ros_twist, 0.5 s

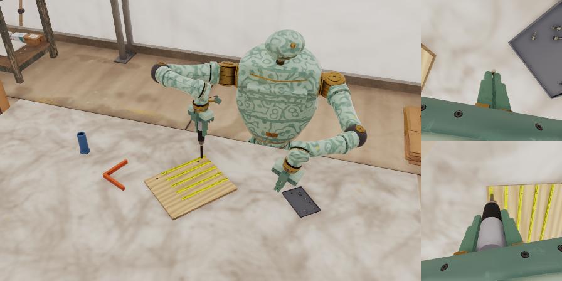R 432 -294 167, -1 0 -100, 55 83 0, 30. L 608 64 69, 0 -29 -96, 34 90 -27, 2. Base. Camera 1832 58 1240, -77 -17 -61, -22 98 0

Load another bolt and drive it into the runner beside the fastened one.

right_twist: {linear: {x: 0.001, y: 0.000, z: -0.001}, angular: {x: 0.00, y: 0.00, z: 0.00}}
right_gripper: {position: 0.021}
left_twist: {linear: {x: -0.042, y: -0.211, z: -0.004}, angular: {x: -0.20, y: 0.89, z: 1.26}}
left_gripper: {position: 0.000}
cmd_vel: {linear: {x: 0.000, y: 0.000}, angular: {z: 0.000}}
